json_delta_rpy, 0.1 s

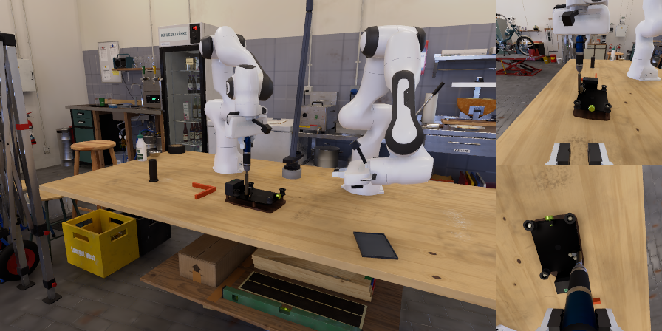R 484 -8 1009, 1 2 -100, 97 -24 0, 30. L 456 324 937, 9 -98 -15, -100 -9 0, 16. Camera 1516 540 1229, -86 -45 -25, -47 88 0

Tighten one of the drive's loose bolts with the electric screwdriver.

{"right": {"position": {"x": 0.1, "y": -0.2, "z": 1.0}, "grip": 0.00}}
